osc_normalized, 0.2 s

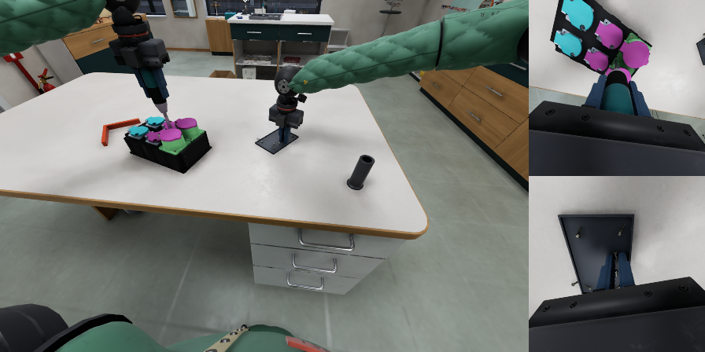R 758 10 15, 0 0 -100, -42 -91 0, 9. L 638 368 222, 0 0 -100, 1 -100 0, 36. Base. Camera 141 13 445, 69 8 -72, 12 -99 0

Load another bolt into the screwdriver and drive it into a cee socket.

[0.000, 0.000, 0.000, 0.000, 0.000, 0.000, 0.83, 0.006, 0.010, 0.000, 0.000, 0.000, 0.000, 0.46, 0.000, 0.000, 0.000]
